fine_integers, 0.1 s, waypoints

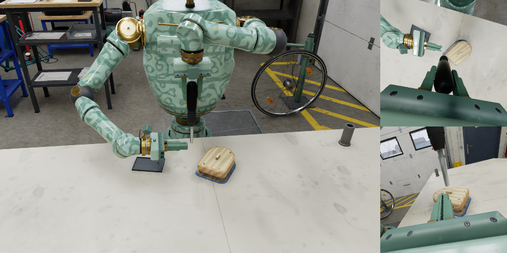R 446 -61 103, 0 100 -7, 100 0 0, 2. L 462 -37 310, 0 0 -100, 0 100 0, 35. Camera 1355 -145 756, -84 10 -53, 11 99 0
44556,-6114,10308,-12620,-12607,-11715,209,46245,-3678,31046,-23,-31395,-47,3464

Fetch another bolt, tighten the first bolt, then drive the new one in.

44526,-6123,10246,-12798,-12510,-11650,342,45559,-4919,31194,-63,-31419,156,2463
